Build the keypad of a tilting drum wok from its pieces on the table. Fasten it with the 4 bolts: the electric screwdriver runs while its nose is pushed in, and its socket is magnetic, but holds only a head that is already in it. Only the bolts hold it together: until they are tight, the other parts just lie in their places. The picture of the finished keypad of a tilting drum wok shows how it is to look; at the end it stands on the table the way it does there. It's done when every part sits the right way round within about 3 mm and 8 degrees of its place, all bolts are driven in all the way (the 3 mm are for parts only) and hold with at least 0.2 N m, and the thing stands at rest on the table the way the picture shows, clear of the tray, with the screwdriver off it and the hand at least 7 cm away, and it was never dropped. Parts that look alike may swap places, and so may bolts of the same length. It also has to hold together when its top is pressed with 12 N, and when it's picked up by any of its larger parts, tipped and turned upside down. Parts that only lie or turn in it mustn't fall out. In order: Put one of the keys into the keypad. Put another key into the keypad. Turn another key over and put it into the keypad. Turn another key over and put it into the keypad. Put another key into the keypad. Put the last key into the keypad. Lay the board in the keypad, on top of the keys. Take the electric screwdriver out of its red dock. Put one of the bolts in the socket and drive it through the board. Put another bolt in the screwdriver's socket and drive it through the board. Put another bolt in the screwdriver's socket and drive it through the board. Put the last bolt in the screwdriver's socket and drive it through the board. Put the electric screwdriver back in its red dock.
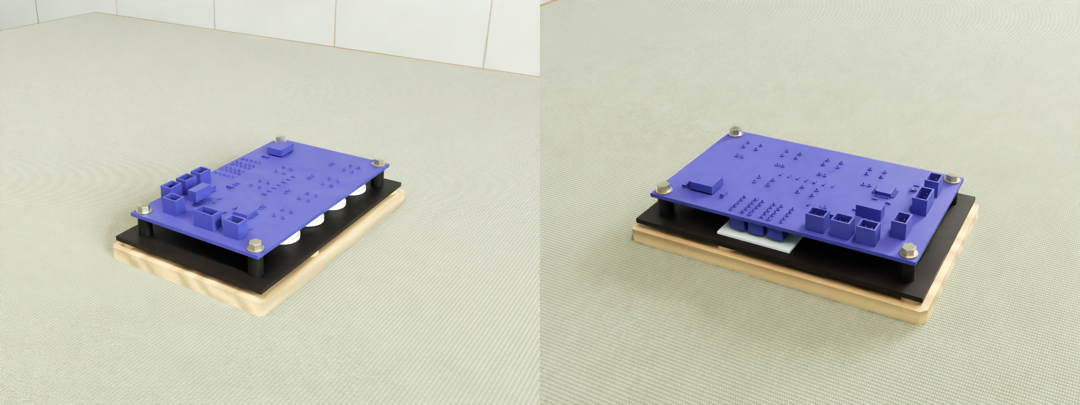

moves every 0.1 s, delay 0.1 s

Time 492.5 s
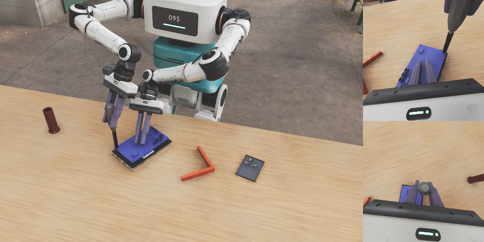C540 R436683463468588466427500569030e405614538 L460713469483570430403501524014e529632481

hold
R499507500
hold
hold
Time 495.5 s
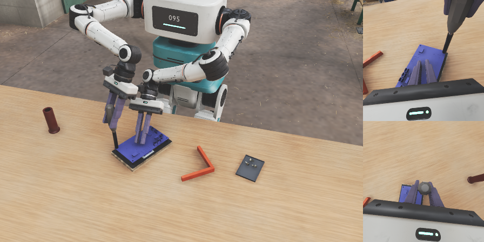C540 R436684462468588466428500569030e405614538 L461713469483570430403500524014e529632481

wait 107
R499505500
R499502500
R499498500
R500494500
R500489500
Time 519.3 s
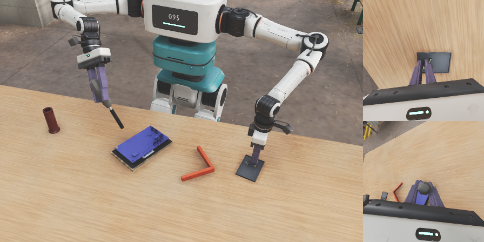C540 R431663471519578440420547536030e376618573 L574723455500600500462500407011e621626505

hold
hold
hold
hold
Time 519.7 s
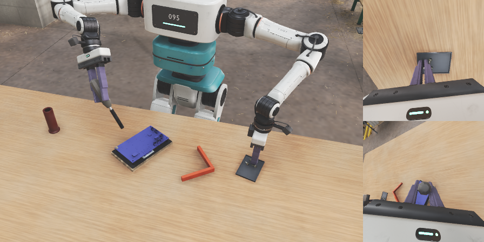C540 R431663471519578440420547536030e376618573 L574723455500600500462500407004e621626505

hold
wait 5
Le503511505
hold
hold
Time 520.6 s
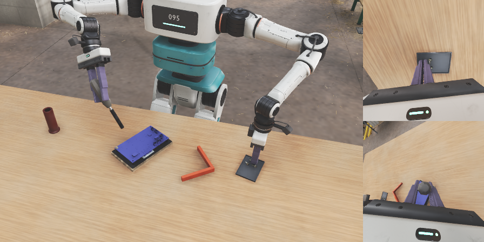C540 R431664471519578440420547536030e377619573 L573723455500600500462500407004e621628506

hold
hold
hold
hold
hold
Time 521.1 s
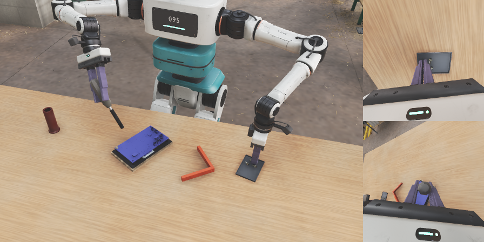C540 R431663471519578440420547536030e377619573 L574723455500600500462500407004e621629506

hold
L500500500
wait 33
L500498500
L500495500
L498490501
L494487501500500501500
L487486501501500503500
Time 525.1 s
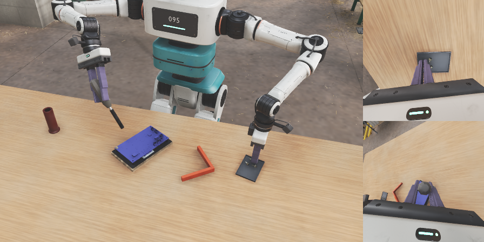C540 R431663471519578440420547536030e377619573 L573720455500600500462500407004e622628507

L478486502502500504500
L467488503503500505500
L458490504504501507500
L451493505504501509500
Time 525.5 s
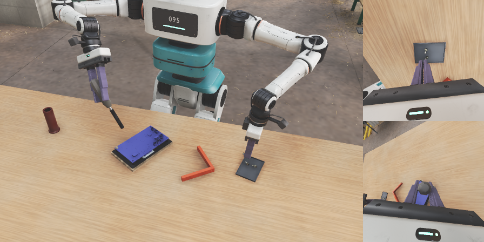C540 R431663471519578440420547536030e377619573 L561715456493600503462500407004e618629502

L447495505505500510500
L445496505505500511500
L444496505504501511500e480503481
R500499500500499500500 L443496506504501511500
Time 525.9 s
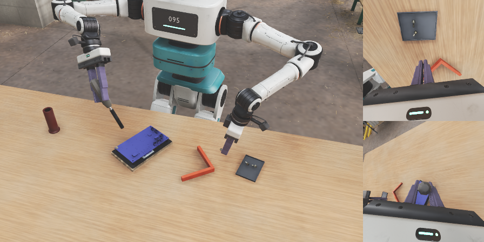C540 R431663471519578440420547536030e377619573 L538713459478597511461502408004e610631494

L443494504504500511500
L444495505505500511500
L444495505505501511500
L444495505504501511500
